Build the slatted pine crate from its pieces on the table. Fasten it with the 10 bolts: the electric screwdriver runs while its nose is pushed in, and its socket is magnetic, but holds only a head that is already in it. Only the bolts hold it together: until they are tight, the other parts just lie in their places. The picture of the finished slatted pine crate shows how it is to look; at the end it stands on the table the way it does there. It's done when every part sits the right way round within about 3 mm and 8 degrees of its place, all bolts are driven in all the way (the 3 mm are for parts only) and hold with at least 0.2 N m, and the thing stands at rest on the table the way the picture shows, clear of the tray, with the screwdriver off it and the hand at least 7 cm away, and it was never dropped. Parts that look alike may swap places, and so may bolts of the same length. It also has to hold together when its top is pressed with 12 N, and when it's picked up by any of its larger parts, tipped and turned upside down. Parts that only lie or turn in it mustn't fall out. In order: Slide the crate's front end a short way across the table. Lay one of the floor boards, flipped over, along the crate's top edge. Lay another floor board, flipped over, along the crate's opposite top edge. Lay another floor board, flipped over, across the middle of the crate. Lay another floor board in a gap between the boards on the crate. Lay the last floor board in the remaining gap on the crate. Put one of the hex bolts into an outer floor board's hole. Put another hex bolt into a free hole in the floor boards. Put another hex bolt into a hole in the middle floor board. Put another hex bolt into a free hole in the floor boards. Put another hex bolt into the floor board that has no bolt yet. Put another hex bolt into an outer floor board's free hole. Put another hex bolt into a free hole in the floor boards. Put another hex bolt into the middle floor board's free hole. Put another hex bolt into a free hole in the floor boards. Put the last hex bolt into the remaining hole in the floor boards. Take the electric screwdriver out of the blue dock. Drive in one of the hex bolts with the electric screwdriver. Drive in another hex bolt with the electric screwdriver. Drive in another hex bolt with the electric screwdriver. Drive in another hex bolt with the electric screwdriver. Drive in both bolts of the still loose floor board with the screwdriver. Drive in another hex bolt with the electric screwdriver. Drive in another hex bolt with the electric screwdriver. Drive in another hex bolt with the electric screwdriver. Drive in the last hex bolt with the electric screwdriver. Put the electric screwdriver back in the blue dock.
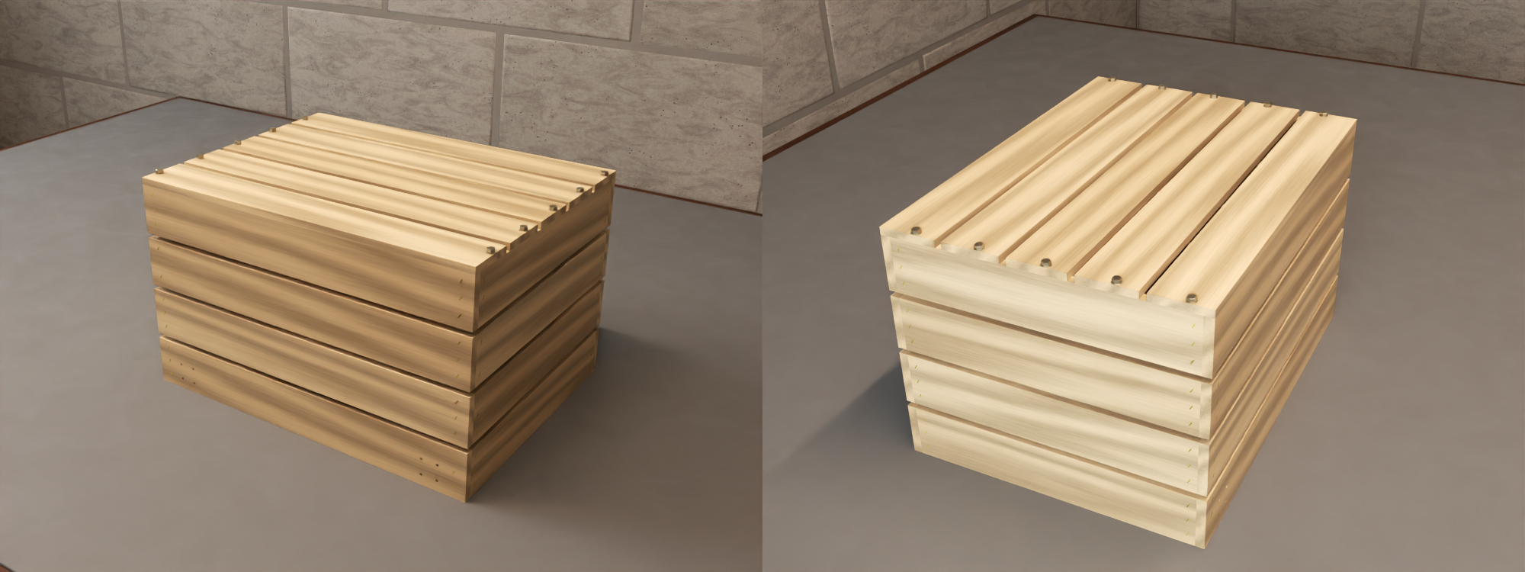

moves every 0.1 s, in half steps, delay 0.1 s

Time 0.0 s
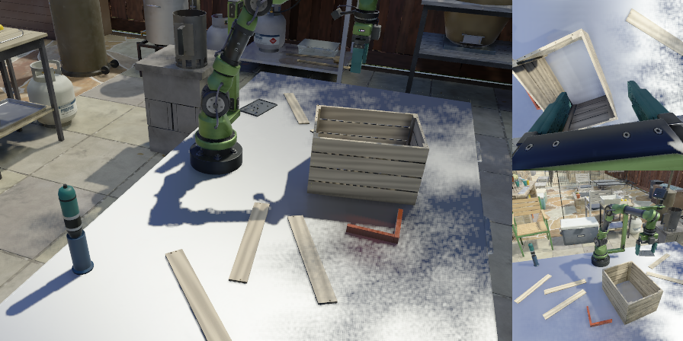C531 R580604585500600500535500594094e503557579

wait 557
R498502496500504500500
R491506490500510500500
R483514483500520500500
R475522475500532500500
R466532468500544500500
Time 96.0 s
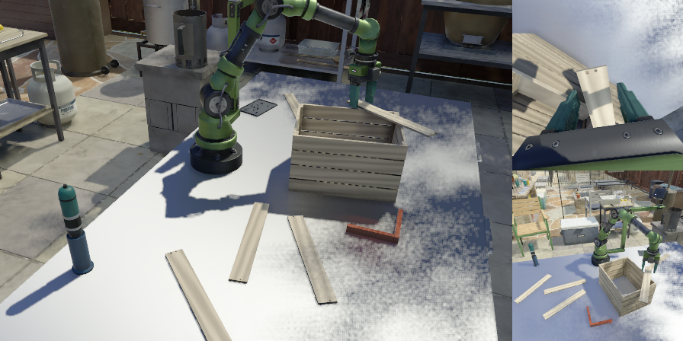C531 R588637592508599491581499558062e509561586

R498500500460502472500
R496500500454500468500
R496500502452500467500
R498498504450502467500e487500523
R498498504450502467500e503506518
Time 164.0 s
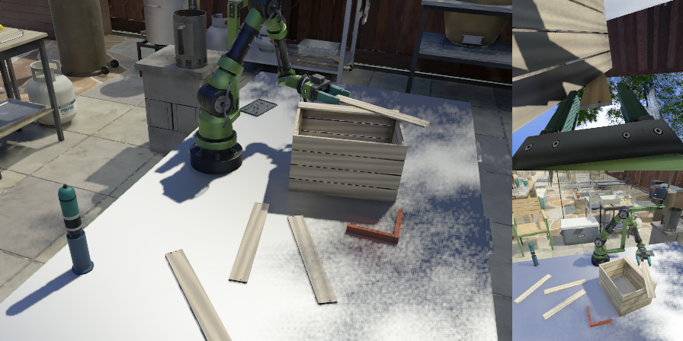C531 R575635597577502437563500577062e509566603

hold
hold
R500500500500500500500
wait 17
R500500500500500500489
hold
R498500498500500500460
R498500498500500500460
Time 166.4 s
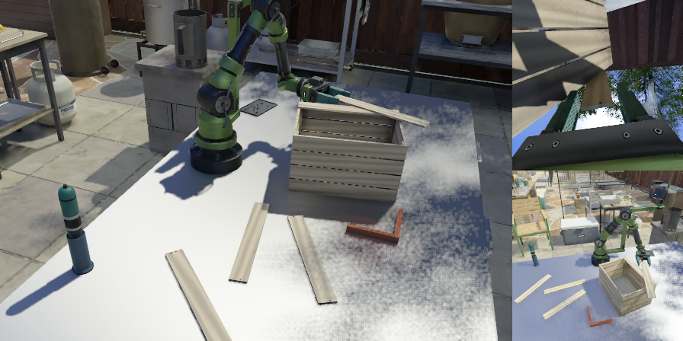C531 R575635597577499436564500577047e510566604

R500500500500500500460
R500500500500500500490
R500500500500500500490
R500500500500500500490
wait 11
R500498500
R500492500498500500500
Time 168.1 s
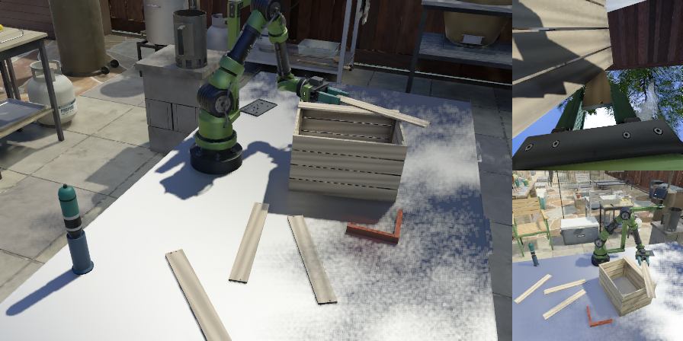C531 R575635597577500436564500577042e510566604

R500486500494500504500e497494488
R500480500485500513500e497490480
R500474498471500524500
R502472500456500534500
R502474500444500545500e483488487
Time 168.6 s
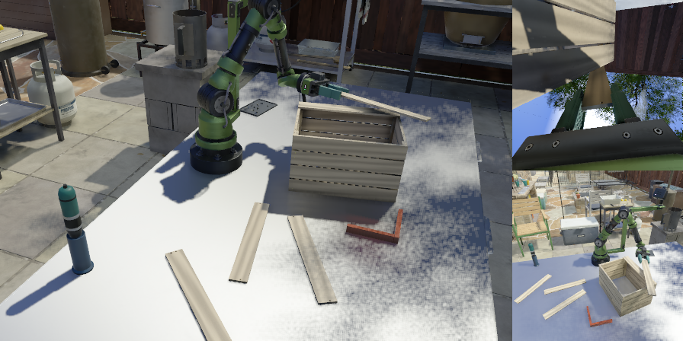C531 R575629597577499437560533573042e507563600

R500478502437500554500
R498484500431500558500
R498490502429500558500e496496492
R500492500429500558500
R502496500429502560500
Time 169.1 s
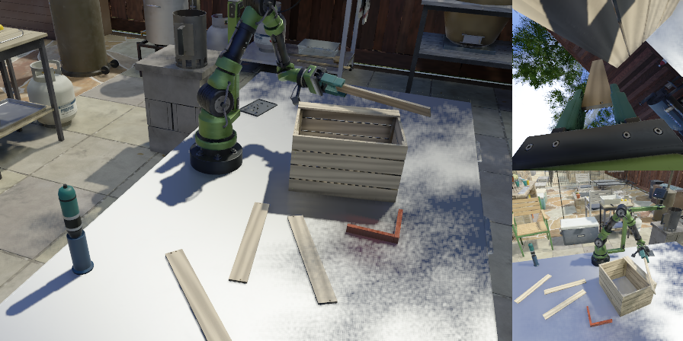C531 R575625597578499437530589535042e504562598

R500498500429500560500e500498498
R500500500431500560500
R500502498431500558500e502500500
R500504500429500558500e506502500
R500506500429500560500
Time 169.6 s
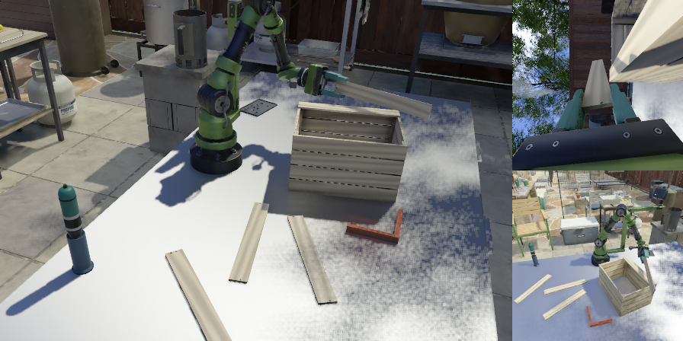C531 R575626597578500437477593471042e504562598

R502508500429500560500e504504504
R502510502429500560500
R500516500431500558500e510508507
R498518500435500556500e516508501
R500520498443500549500
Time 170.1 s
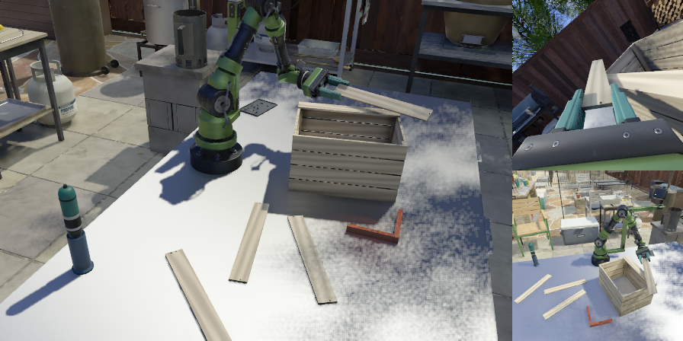C531 R575629597578501437440534427042e507563600

R500520500454500539500
R500520500469500526500
R500518500485500515500
R500516500494500506500
R500512502498500502500
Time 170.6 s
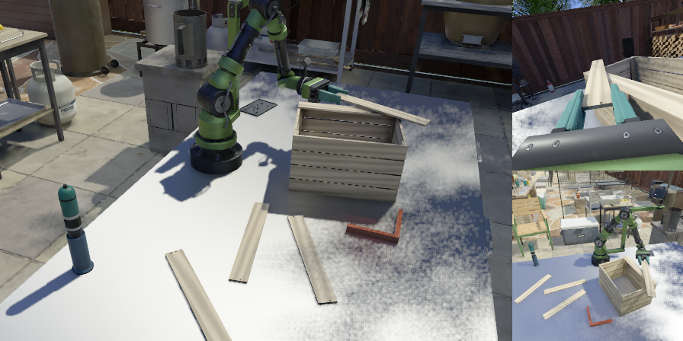C531 R575635597577502437437500423042e509566603

R500508502
hold
hold
R500502500
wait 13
R500502500500500502520
hold
hold
hold
